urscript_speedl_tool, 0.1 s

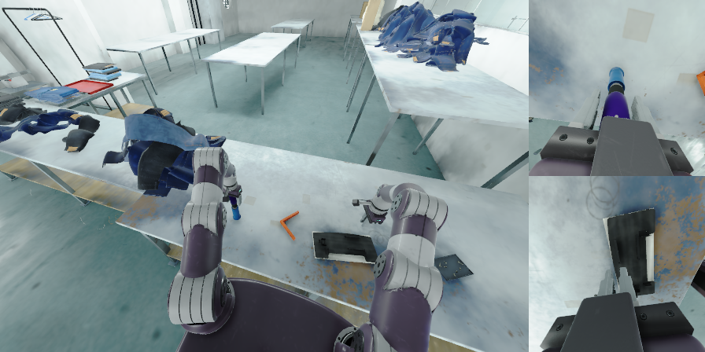R 478 756 429, 0 100 1, -9 1 -100, 13. L -165 771 567, 1 100 0, 95 -1 -31, 58. Base. Camera 927, 0 71 70, 100 0 0

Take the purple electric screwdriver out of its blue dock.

speedl(in_tool([0.000, 0.000, 0.000, 0.00, 0.00, 0.00]), a=5) # right
rq_move(219) # right
speedl(in_tool([0.001, 0.000, 0.034, 0.00, 0.00, 0.00]), a=5) # left
rq_move(98) # left
set_base([0.000, 0.000, 0.00])
